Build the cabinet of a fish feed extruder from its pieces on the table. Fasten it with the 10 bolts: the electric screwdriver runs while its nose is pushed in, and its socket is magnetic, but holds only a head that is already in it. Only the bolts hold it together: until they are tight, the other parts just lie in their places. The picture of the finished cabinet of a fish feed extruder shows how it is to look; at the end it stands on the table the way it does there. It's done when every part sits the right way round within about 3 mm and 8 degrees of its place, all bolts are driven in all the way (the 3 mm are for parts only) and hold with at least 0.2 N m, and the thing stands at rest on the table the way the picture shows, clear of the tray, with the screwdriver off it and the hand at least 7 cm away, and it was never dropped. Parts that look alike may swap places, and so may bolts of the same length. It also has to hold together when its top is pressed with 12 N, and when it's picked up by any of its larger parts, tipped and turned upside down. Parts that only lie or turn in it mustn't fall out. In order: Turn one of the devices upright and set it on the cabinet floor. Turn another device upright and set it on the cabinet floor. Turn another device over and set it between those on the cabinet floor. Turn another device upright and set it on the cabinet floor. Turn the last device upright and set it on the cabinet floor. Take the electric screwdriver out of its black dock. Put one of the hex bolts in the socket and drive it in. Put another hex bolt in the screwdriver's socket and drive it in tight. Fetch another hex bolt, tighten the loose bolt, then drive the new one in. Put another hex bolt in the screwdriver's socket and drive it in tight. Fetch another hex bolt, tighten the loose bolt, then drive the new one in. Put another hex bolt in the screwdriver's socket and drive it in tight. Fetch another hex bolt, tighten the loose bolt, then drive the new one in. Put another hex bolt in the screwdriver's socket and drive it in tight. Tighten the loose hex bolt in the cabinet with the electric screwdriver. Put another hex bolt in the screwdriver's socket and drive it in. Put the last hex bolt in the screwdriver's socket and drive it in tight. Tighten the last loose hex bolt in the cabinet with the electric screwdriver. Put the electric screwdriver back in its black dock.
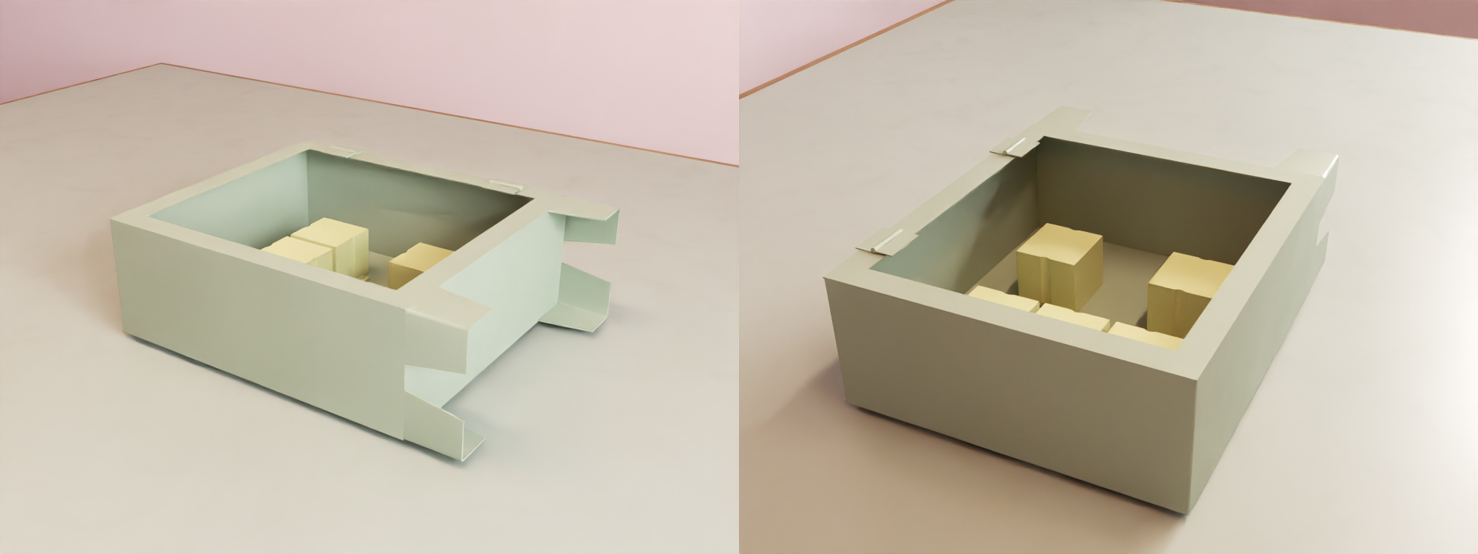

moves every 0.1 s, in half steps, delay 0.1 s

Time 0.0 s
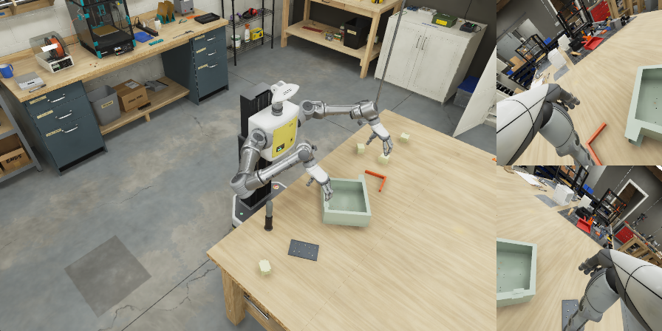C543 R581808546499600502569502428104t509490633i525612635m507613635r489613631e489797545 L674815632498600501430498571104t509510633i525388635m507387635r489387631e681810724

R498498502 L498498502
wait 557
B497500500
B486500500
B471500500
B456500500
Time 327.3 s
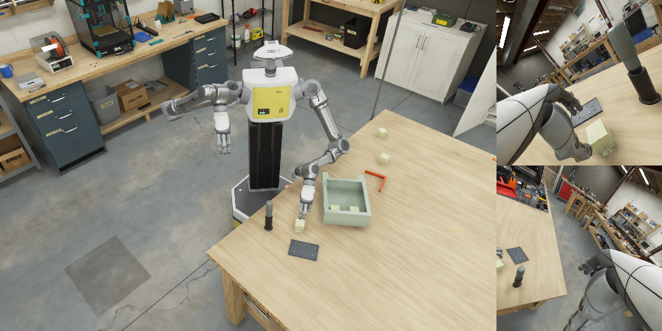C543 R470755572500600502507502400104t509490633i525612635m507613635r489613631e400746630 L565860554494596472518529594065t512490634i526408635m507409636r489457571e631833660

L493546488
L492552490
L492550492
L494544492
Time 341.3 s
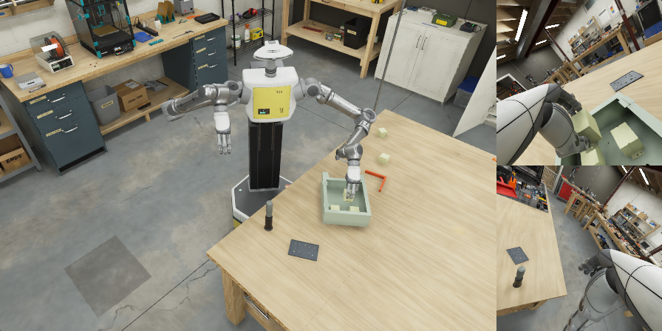C543 R470755572500600502507502400104t509490633i525612635m507613635r489613631e400746630 L627845575496596472511528595043t514479634i526421635m507420635r489453560e671807694

L496544498506496498500t502459485
L496552498504496498500t502459485
L498558498t502459485
L498560498t502459485
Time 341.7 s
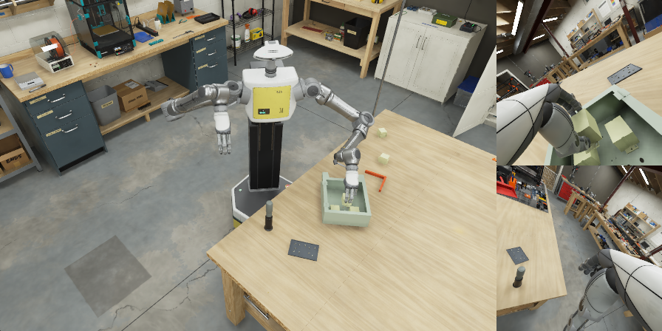C543 R470755572500600502507502400104t509490633i525612635m507613635r489613631e400746630 L627854574498597476508524597043t514479634i526421635m507420635r489453560e668812692

L498558496t502459485
L498550492t502459485
L498542490t502459485
L500532494t502459485
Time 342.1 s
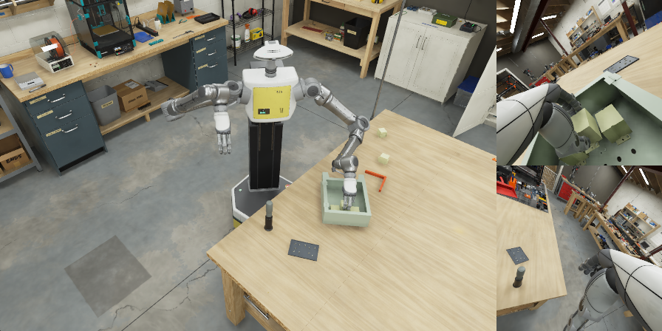C543 R470755572500600502507502400104t509490633i525612635m507613635r489613631e400746630 L626866573498597476508524597042t514479634i526421635m507420635r489453560e663819692

L500524498t502459485
L500516500t502459485
L500508502t502459485
L500502502t502459485
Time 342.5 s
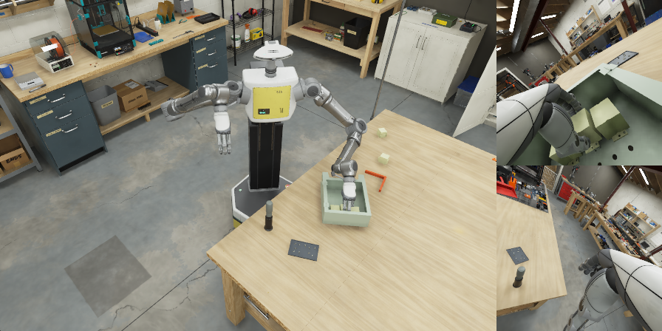C543 R470755572500600502507502400104t509490633i525612635m507613635r489613631e400746630 L626872571498597476508524597042t514479634i526421635m507420635r489453560e660823691

Lt502459485
Lt502459485
Lt502459485
Lt502459485
Lt501459485
Lt501459485
Lt501459485
Lt501459485
Lt501459485
Lt501459485
Lt501459485
Lt501459485
Lt501459485
Lt501459485
Lt501459485
Lt501459485
Lt501459485
Lt501459485
Lt501459485
Lt501459485
Lt501459485
Lt501459485
Lt501459485
Lt501459485
Lt501459485
Lt500459485
Lt500459485
Lt500459485
Lt500459485
Lt500459485
Lt500459485
Lt500459485
Lt500459485
Lt500459485
Lt500459485
Lt500459485
Lt500459485
Lt500459485
Lt500459485
Lt500459485
Lt500459485
Lt500459485
Lt500459485
Lt500459485
Lt500459485
Lt500459485
Lt499459485
Lt499459485
Lt499459485
Lt499459485
Lt499459485
Lt499459485
Lt499459485
Lt499459485
Lt499459485
Lt499459485m500519494
L498500502t499459485
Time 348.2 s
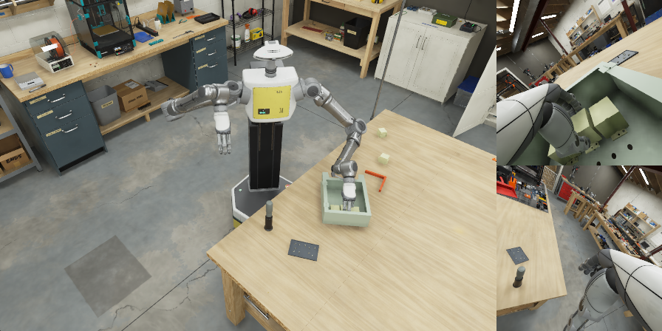C543 R470755572500600502507502400104t509490633i525612635m507613635r489613631e400746630 L627873571498597476508524597042t514479634i526421635m507420635r489453560e660823691

L498502502t499459485
L498504502500502500500t499459485i498519495
L500504502t499459485
L500504502t499459485
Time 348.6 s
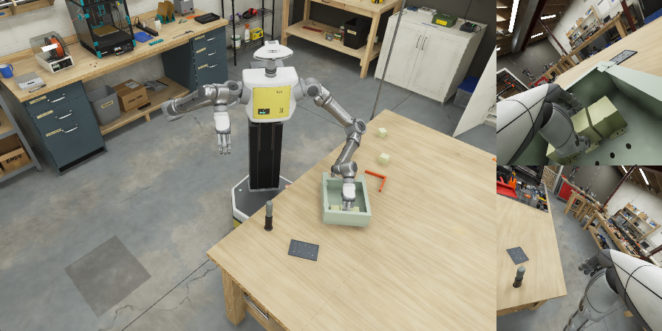C543 R470755572500600502507502400104t509490633i525612635m507613635r489613631e400746630 L626874571498597476509524597042t514479634i526421635m508420636r489453560e660823691

L500504502t499459485
L498504500t499459485
L498504500t499459485
Lt499460485i497521495m498521494
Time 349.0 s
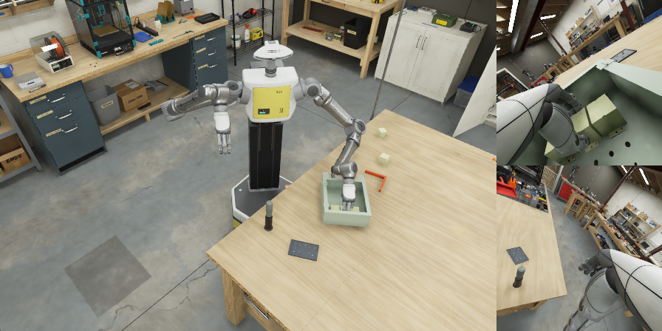C543 R470755572500600502507502400104t509490633i525612635m507613635r489613631e400746630 L626875571498597476509524597037t514476633i526423635m508422635r489453560e660824691

Lt499461486
Lt499462486i498520495
Lt498464487i498519495m499519493
Lt497468490i499515496m500516495
Lt496470491i498514497m500515495
Lt496471492i498513497m500514496
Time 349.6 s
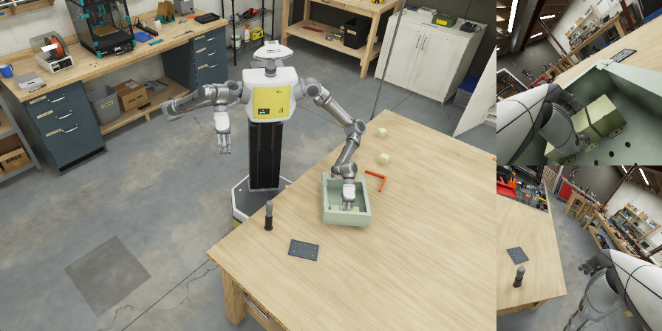C543 R470755572500600502507502400104t509490633i525612635m507613635r489613631e400746630 L626875571498597476509524597036t514476633i526424635m507423636r489453560e660824691

L498502502t496472492
Lt496473492m499513496
Lt496473492i499513497
Lt496471491i499514497m499515495
Lt496470491
Lt496470491
Lt496471491
Lt496471491
Lt496471492
Lt496472492
Lt496472492
Lt495472492
Lt495473492m499514495
Lt495473492i498513497
Lt495473492
Lt495473492
Lt495473492
Lt495473492
Lt495473492
Lt495473492
Lt495473492
Lt495473492
Lt495473492
Lt495473492
Lt495473492
Lt495473492
Lt495473492
Lt494473492
Lt494473492
Lt494473492
Lt494473492
Lt494473492
Lt494473492m500515494
Lt494473492
Lt494473492
Lt494473492
Lt494473492
Lt494473492
Lt494473492
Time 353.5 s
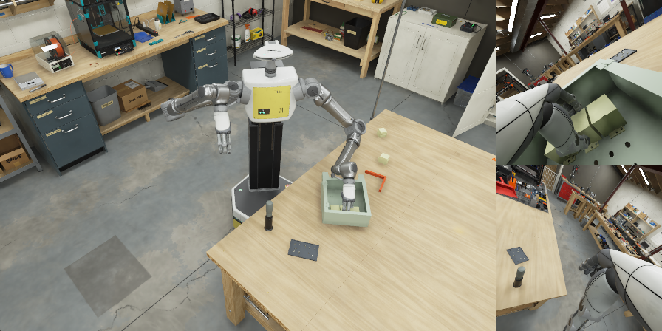C543 R470755572500600502507502400104t509490633i525612635m507613635r489613631e400746630 L626875571498597476509524597036t514476633i527424636m508423636r489453560e660824691

Lt494473492
Lt494473492
Lt494473492
Lt494473492
Lt494473492
Lt494473492
Lt494473492
Lt494473492
Lt494473492
Lt494473492
Lt494473492
Lt494473492
Lt494473492
Lt494473492
Lt494473492
Lt494473492
Lt494473492
Lt494473492
Lt494473492
Lt494473492
Lt494473492
Lt494473492
Lt494473492
Lt493473492
Lt493473492
Lt493473492
Lt493473492
Lt493473492
Lt493473492
Lt493473492
Lt493473492
Lt493473492
Lt493473492
Lt493473492
Lt493473492
Lt493474492
Lt493474492
Lt493474492
Lt493473492
Lt494472492i498514496m499516494
Lt494472492
Lt493472492
Lt494472492
Lt494471491
Lt494470491
Lt494470491
Lt494471491
Lt494471491m498516493
Lt494470491
Lt494470491
Lt494468490i498515496m499517493
Lt494468490
Lt494469490
Lt494469490
Lt494469490
Lt494469490
Lt494469490
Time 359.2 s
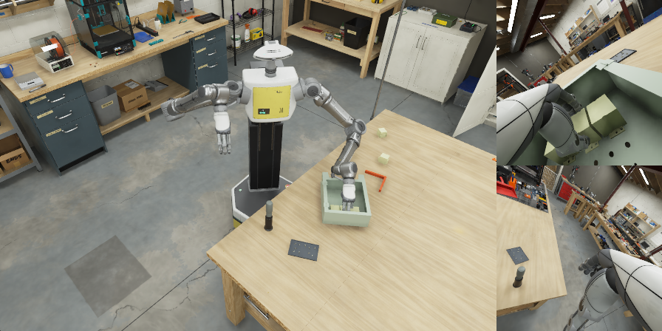C543 R470755572500600502507502400104t509490633i525612635m507613635r489613631e400746630 L626875571498597476509524597035t514476633i526425635m507424635r489453560e660824691

Lt493469490
Lt493469490
Lt493469490
Lt493469490
Lt493469490
Lt493469490
Lt493469490
Lt493469490
Lt493469490
Lt493469490
Lt492469490
Lt492469490
Lt492469490
Lt492469490
Lt492469490
Lt492469490
Lt492469490
Lt492469490
Lt492469490
Lt492469490
Lt492469490
Lt491469490
Lt491469490
Lt491469490
Lt491469490
Lt491469490
Lt491469490
Lt491469490
Lt491470490
Lt491470490
Lt491469490m500517493
Lt491469490
Lt491468490
Lt491469490
Lt491469490
Lt490469490
Lt490470491m499516494
Lt490470491
Lt490470491
Lt490470491
Lt490470491i498514497
Lt490470491
Lt490470491
Lt490470491
Lt491471491
Lt491471491i499513496
Lt491472491m499515494
Lt491472492
Lt491471491
Lt491469491i498514497m499516494
Lt491468490
Lt491468490
Lt491469490
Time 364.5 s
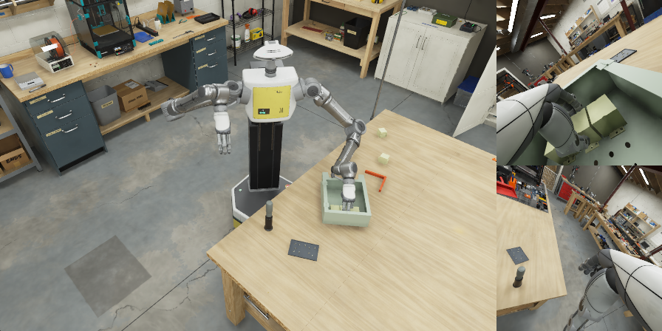C543 R470755572500600502507502400104t509490633i525612635m507613635r489613631e400746630 L626875571498597476509524597036t514476633i527425635m508424635r489453560e660824691

Lt491470491
Lt491471491i498513496
Lt491471491
Lt491471491m499515494
Lt491470491m499516494
Lt491469491i498514497
Lt492468490
Lt492468490
Lt491469490
Lt491470491
Lt491471491i498513496
Lt491471491
Lt491471491m499515494
Lt491470491
Lt492469491i497514497m498516494
Lt492468490
Lt492468490
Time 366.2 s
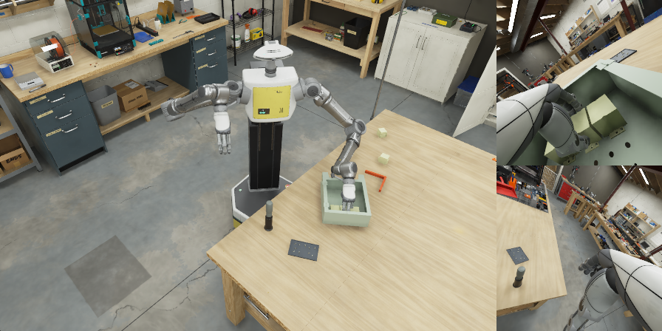C543 R470755572500600502507502400104t509490633i525612635m507613635r489613631e400746630 L626875571498597476509524597036t514476633i527425635m508424635r489453560e659824691

Lt492469490
Lt492470491
Lt491470491
Lt491474493i499512497m500514495
Lt492476494i499511497m500513495
Lt495486497i499507498m500508497
Lt499497500i499501500m499501500
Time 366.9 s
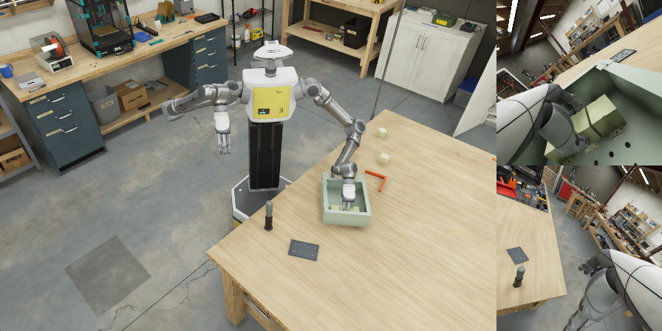C543 R470755572500600502507502400104t509490633i525612635m507613635r489613631e400746630 L626875571498597476509524597036t514477633i527425635m508424635r489453560e660824691

Lt500500499i500499500m499499500
Lt500500499i500499500
L500502502i500499500m500499500
Lt500501500i500499500
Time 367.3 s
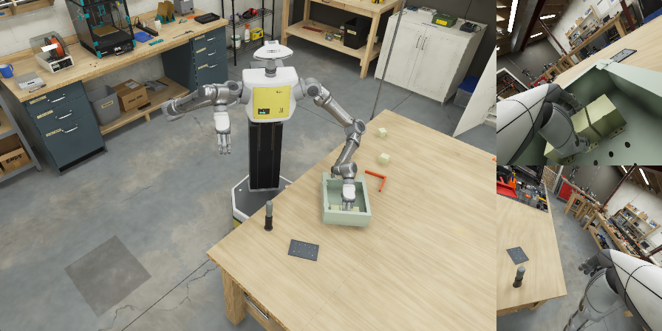C543 R470755572500600502507502400104t509490633i525612635m507613635r489613631e400746630 L626875571498597476509524597040t514478633i527423635m507422636r489453560e659824691

Lt499504501i500496500m500496500
Lt499505501i499495500m500494499r500502505
Lt499503501m500496500r500503507
Lt500500501m500499500r500503507
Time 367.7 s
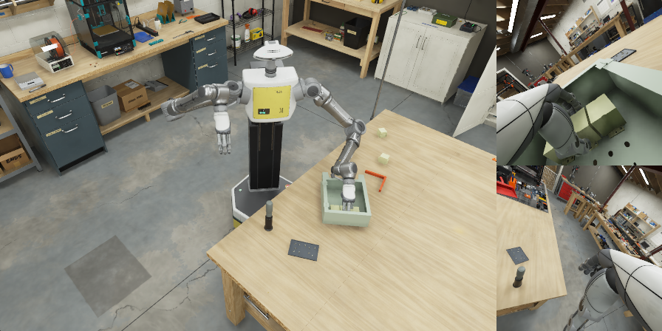C543 R470755572500600502507502400104t509490633i525612635m507613635r489613631e400746630 L626875571498597476509524597049t513483634i526418636m507417635r489455563e659824691

Lt500501500i500497500m500498500r500501505
Lt500502500i500496500m500497500r500500504
Li500497500
hold
L500496502t500502500i500498500m500498500
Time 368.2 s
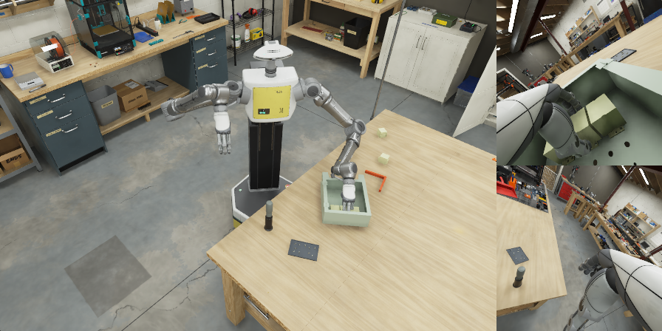C543 R470755572500600502507502400104t509490633i525612635m507613635r489613631e400746630 L626875571498597476509524597054t513484634i526414636m507414635r489456571e659824691

L500492502
L500482502i500499500
L500472504
L500460506
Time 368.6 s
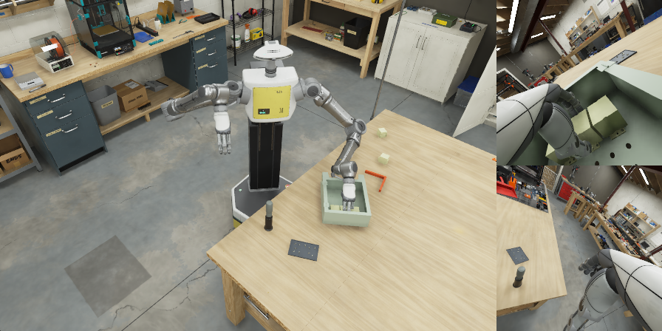C543 R470755572500600502507502400104t509490633i525612635m507613635r489613631e400746630 L626874571498597476509524597057t513486634i526412636m507412635r489456571e660823691

L500446510
L500434512e528460497
L501424514
L504418512500500496500
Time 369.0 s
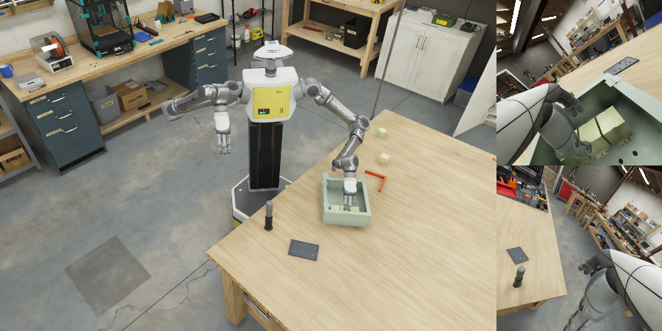C543 R470755572500600502507502400104t509490633i525612635m507613635r489613631e400746630 L626862573498597476509525597058t513486634i526412636m507412635r489456571e664818692

L516420511500502490500
L532432511501502482500
L551452514501504472500
L569470521504506462500
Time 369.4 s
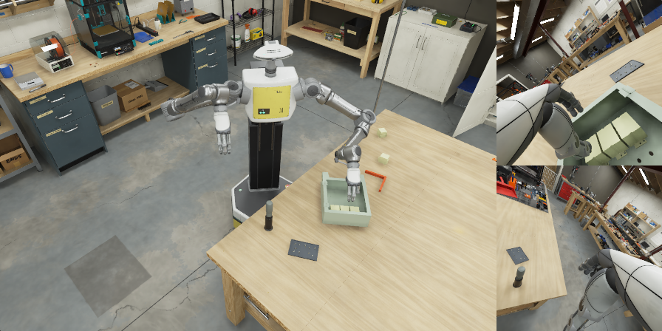C543 R470755572500600502507502400104t509490633i525612635m507613635r489613631e400746630 L630848575505597475511524596058t513486634i526412635m507412635r489456571e671807692

L585488528504508452500
L595498534504510444500
L599502538506510442500e521448523
L596502540508512440500i500499500
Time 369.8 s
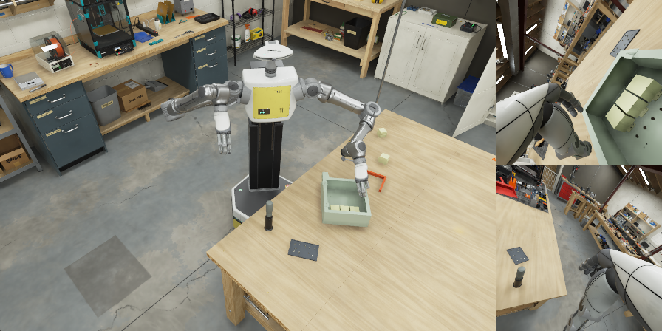C543 R470755572500600502507502400104t509490633i525612635m507613635r489613631e400746630 L651845581539589476525515596058t513486634i526412635m507412635r489456571e676797696

L594502540510512440500
L590504542512514440500
L588506546514514441500
L582506545516514441500t500501500m499499500
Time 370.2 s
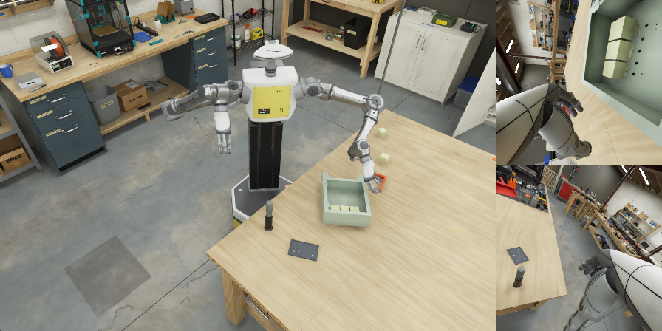C543 R470755572500600502507502400104t509490633i525612635m507613635r489613631e400746630 L672846589570568477536494593058t513486634i526412635m507412635r489456571e680787702

L578506545518514443500
L572506543518516443500m500499500
L568504543520516443500
L564506543522516443500
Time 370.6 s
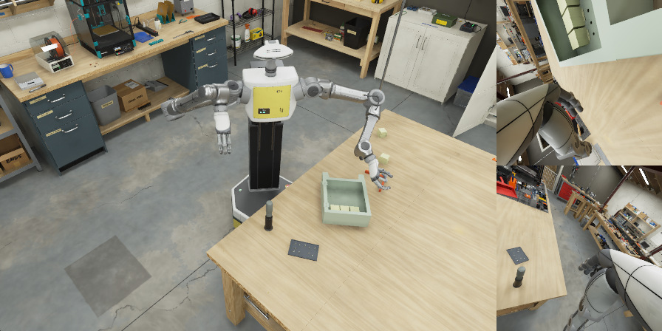C543 R470755572500600502507502400104t509490633i525612635m507613635r489613631e400746630 L690847598589537475538467586059t512487634i526412635m507411635r489456571e681781706

L560504541522518443500
L556506542522518445500
L550506542524518445500
L544506542526518445500t500501500i500499500e502490504
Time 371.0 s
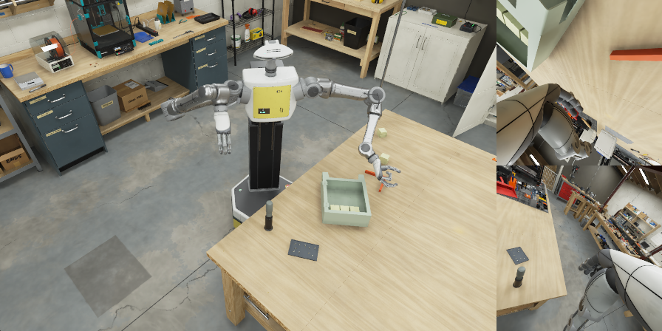C543 R470755572500600502507502400104t509490633i525612635m507613635r489613631e400746630 L704846607594504466530440574059t512487634i526412635m507411635r489456571e682778710

L540506540526518445500
L536504540526518447500
L532502539528518447500
L528502539528518447500m500499500
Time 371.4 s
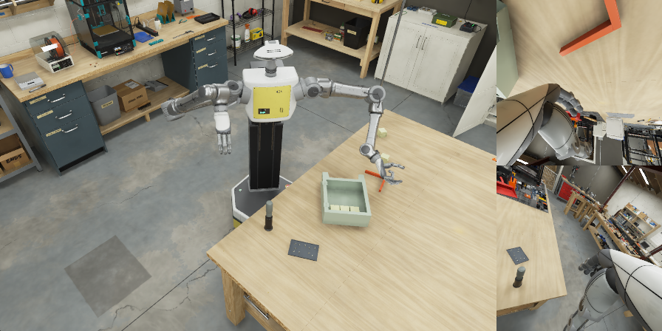C543 R470755572500600502507502400104t509490633i525612635m507613635r489613631e400746630 L713846614584477452510419557061t512488634i526411635m507411635r489456571e682776711

L522502537528520449500
L518502537530520449500
L518500539530520449500
L516498539530520449500i500499500
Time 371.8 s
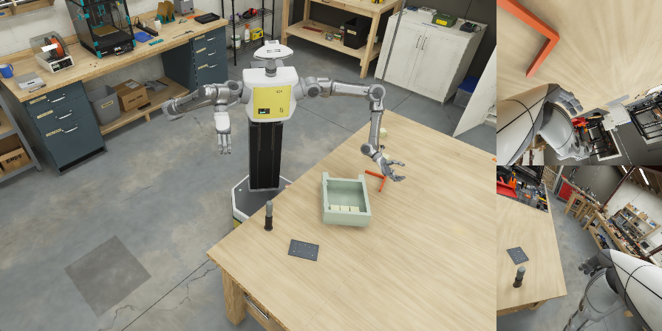C543 R470755572500600502507502400104t509490633i525612635m507613635r489613631e400746630 L717845621564461434485409539061t512488634i526411635m507410635r489456571e683774713

L510496538530522449500
L508498540532522451500
L508498540532522451500
L506500540532522451500t500501500
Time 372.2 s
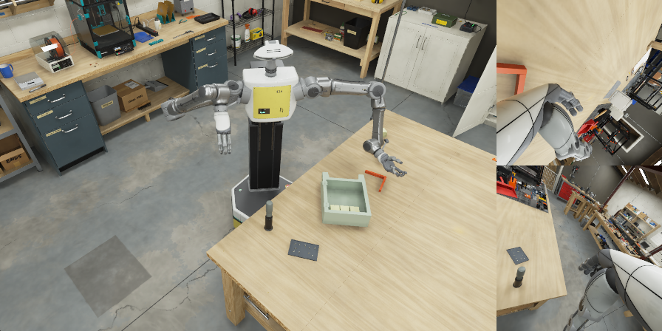C543 R470755572500600502507502400104t509490633i525612635m507613635r489613631e400746630 L719845627537460417457413523061t512488634i526410635m507410635r489456571e683771716

L502502540532524451500
L502504544532526451500
L502508548532526453500
L500508550532526453500m500499500
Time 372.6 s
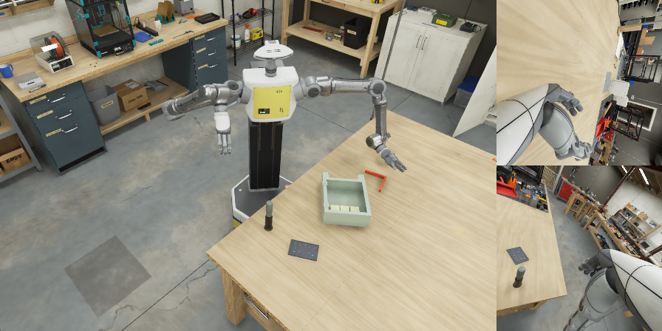C543 R470755572500600502507502400104t509490633i525612635m507613635r489613631e400746630 L718845635509472404432428515062t512488634i526410635m507410635r489456571e683766717

L502508552532526453500
L502508554532526453500
L502508556534528455500
L504506558534530455500t500501500i500499500
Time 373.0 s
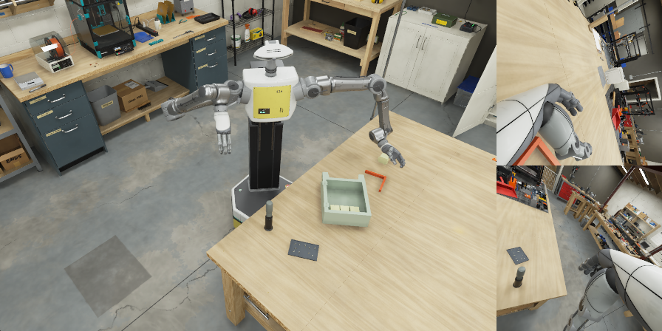C543 R470755572500600502507502400104t509490633i525612635m507613635r489613631e400746630 L717848645485497401414450515063t512489634i526410635m507409635r489456571e683762719

L503508562534530457500
L503508566534530457500
L505510570534532457500
L509510574534534459500m500499500
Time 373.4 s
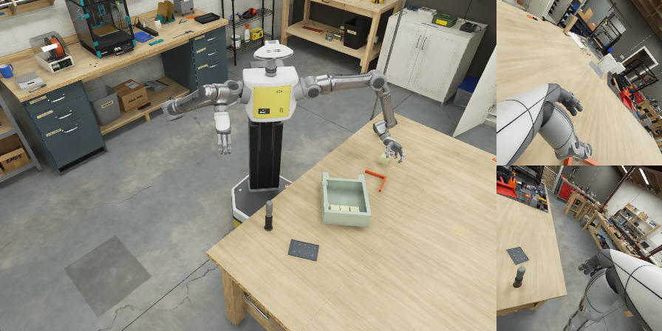C543 R470755572500600502507502400104t509490633i525612635m507613635r489613631e400746630 L717852657468528409407474525064t512489634i526409635m507409635r489456571e683757721

L511510577534534459500
L511510579536534461500
L513510581536536461500
L515508581533534465500
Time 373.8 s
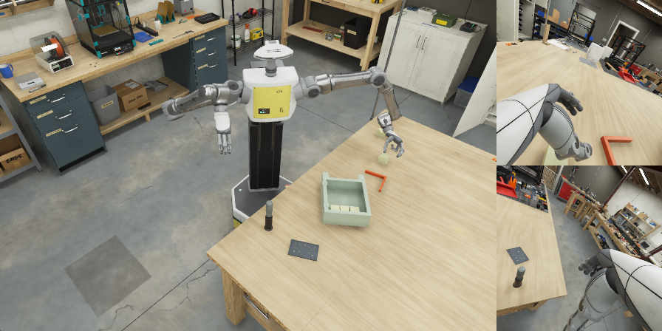C543 R470755572500600502507502400104t509490633i525612635m507613635r489613631e400746630 L719856673460559429410492544064t512489634i526409635m507409635r489456571e682752722

L513508573529532469500
L510506558525526475500
L506504542519518483500
L503500526510510490500
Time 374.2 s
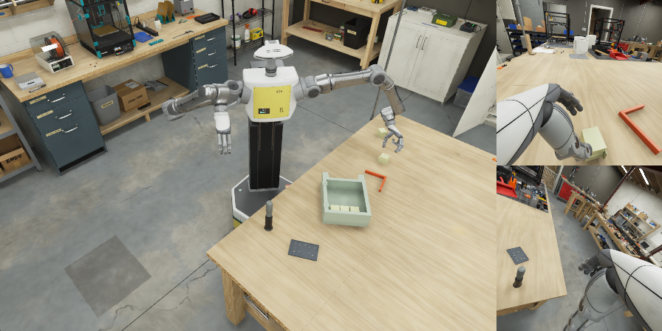C543 R470755572500600502507502400104t509490633i525612635m507613635r489613631e400746630 L721859688462579451421499561064t512489634i526409635m507409635r489456571e682750722

L500500512504504496500
hold
L498498502
L498496502500500500500
hold
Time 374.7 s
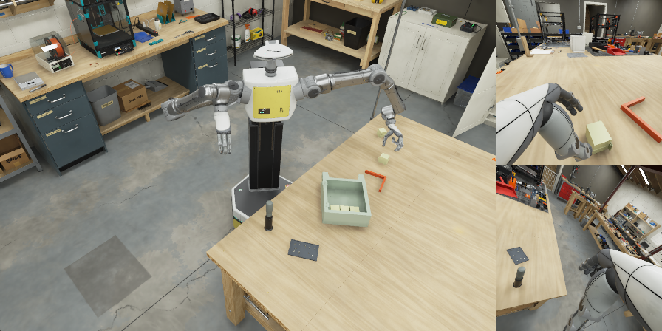C543 R470755572500600502507502400104t509490633i525612635m507613635r489613631e400746630 L721860690463581455422499563064t512489634i526409635m507409635r489456571e682749722

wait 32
L498498500
L496504500
L492512496
L486522491
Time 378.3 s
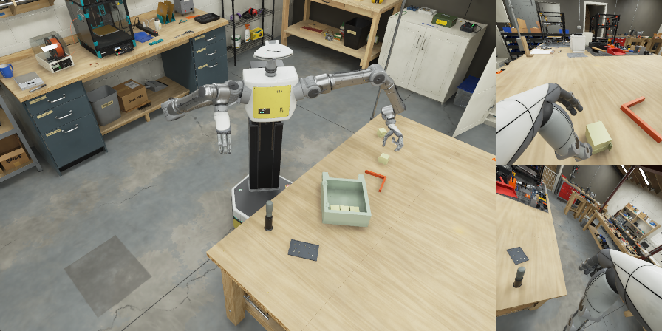C543 R470755572500600502507502400104t509490633i525612635m507613635r489613631e400746630 L721860690463581455422499563064t512489634i526409635m507409635r489456571e682750722

L481530485
L477538481
L475542479e504530492
L479538479
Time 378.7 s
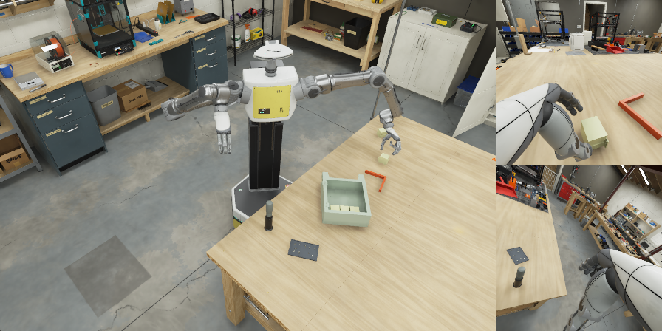C543 R470755572500600502507502400104t509490633i525612635m507613635r489613631e400746630 L718867687463581455422499563064t512489634i526409635m507409635r489456571e682754722

L483534481
L486526489
L492512494
L496502498
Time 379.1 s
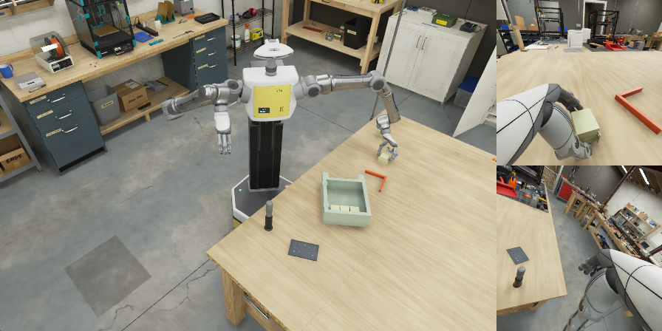C543 R470755572500600502507502400104t509490633i525612635m507613635r489613631e400746630 L714874683463581455422499563064t512489634i526409635m507409635r489456571e683759721

hold
hold
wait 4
Lt501496500i500504500m500504500
Lt501493500i500507500m500507500
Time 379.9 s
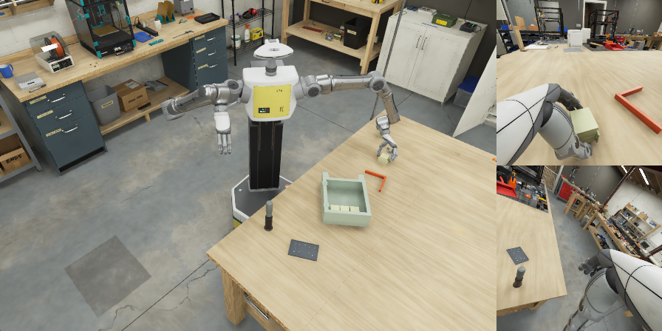C543 R470755572500600502507502400104t509490633i525612635m507613635r489613631e400746630 L714875683463581455422499563064t512489634i526409635m507409635r489456571e683760721

Lt502490500i500510500m500510500
Lt502490500i500510500m500511500
Lt502490500i500503500m500511500
Lt500501500m500500499
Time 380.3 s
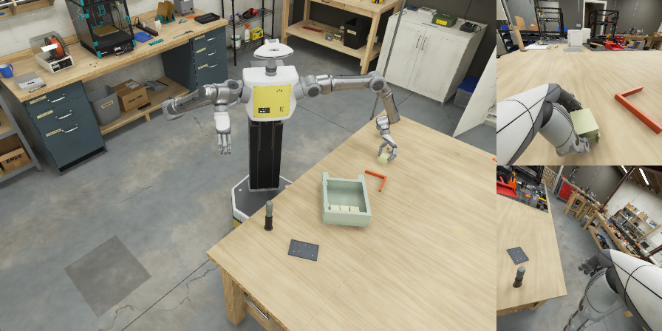C543 R470755572500600502507502400104t509490633i525612635m507613635r489613631e400746630 L714875683463581455422499563045t514480634i526419636m507419636r489456571e683760721

Lt501484497i499509498m499507497r500500499
Lt503468491i498517496m499514494r500500497
Lt504459485i498521494m499520493
Lt504460486i498521495r500500497
Lt504459485i497523494m499521493r500500497
Lt504460485r500500497
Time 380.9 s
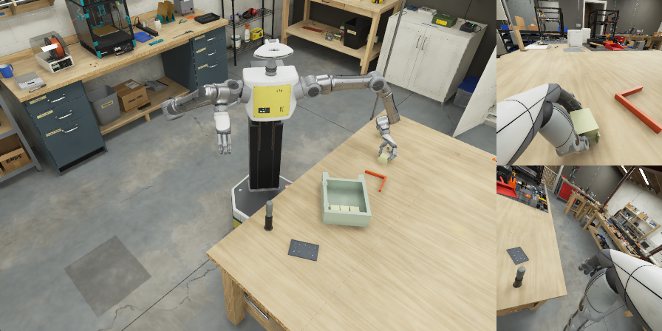C543 R470755572500600502507502400104t509490633i525612635m507613635r489613631e400746630 L714875683463581455422499563041t514478634i526420635m507420635r489456568e683760721

Lt504460485r500500497
Lt504460485r500499497
Lt504459485r500499497
Lt504459485
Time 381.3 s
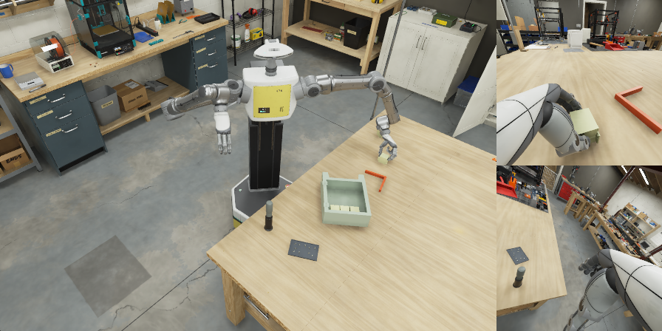C543 R470755572500600502507502400104t509490633i525612635m507613635r489613631e400746630 L714875683463581455422499563041t514478634i525420635m506421635r489456564e683760721

Lt504459485r500499498
Lt503459485
Lt503459485r500499499
Lt503459485
Lt503459485
Lt503459485
Lt503459485
Lt503459485
Lt503459485
Lt503459485
Lt502459485
Lt502459485
Lt502459485
L500492502t502459485
L500486502t502459485
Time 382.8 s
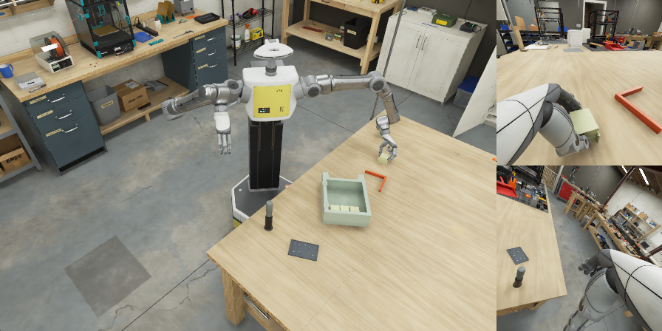C543 R470755572500600502507502400104t509490633i525612635m507613635r489613631e400746630 L714875683463581455422499563041t514478634i525420635m506421635r489454561e683760721

L500476500498494508500t502459485i499523494
L500470494493486516500t502459485
L500472488491476526500t502459485
L503480482487466535500t502459485
